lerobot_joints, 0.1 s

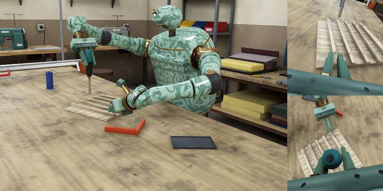R joints 125 11 -83 52 -87 95 -75, 675 18 221, 0 60 -80, 100 0 0, 29. L joints 97 50 -85 74 -53 71 -103, 654 185 47, 8 -89 -44, -100 -9 0, 11. Torso joints 120. Base. Camera 1255 1238 439, -57 -78 -26, -81 58 2
{"right_j1.pos": 124.6, "right_j2.pos": 11.0, "right_j3.pos": -83.5, "right_j4.pos": 52.1, "right_j5.pos": -87.0, "right_j6.pos": 95.3, "right_j7.pos": -74.9, "right_grip.pos": 27, "left_j1.pos": 97.1, "left_j2.pos": 49.8, "left_j3.pos": -84.9, "left_j4.pos": 74.0, "left_j5.pos": -52.9, "left_j6.pos": 71.1, "left_j7.pos": -103.5, "left_grip.pos": 10, "t1.pos": 119.6, "forward.pos": 0.0, "left.pos": 0.0, "turn_left.pos": 0.0}

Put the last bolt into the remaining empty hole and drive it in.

{"right_j1.pos": 124.7, "right_j2.pos": 11.0, "right_j3.pos": -83.4, "right_j4.pos": 52.1, "right_j5.pos": -87.0, "right_j6.pos": 95.4, "right_j7.pos": -74.9, "right_grip.pos": 1, "left_j1.pos": 97.5, "left_j2.pos": 50.4, "left_j3.pos": -85.0, "left_j4.pos": 73.8, "left_j5.pos": -53.0, "left_j6.pos": 72.2, "left_j7.pos": -104.1, "left_grip.pos": 10, "t1.pos": 119.6, "forward.pos": 0.0, "left.pos": 0.0, "turn_left.pos": 0.0}
